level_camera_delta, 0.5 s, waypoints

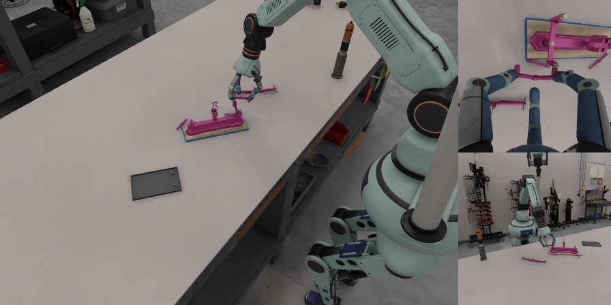R 34 755 1006, -22 97 -11, -96 -20 20, 43, tips 0 -40 146, 32 23 146, -8 5 140. Base. Camera 836, 0 73 69, 100 1 0

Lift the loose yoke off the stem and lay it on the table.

R499501500498499504485t499518495i488477493m500500500 B500500500
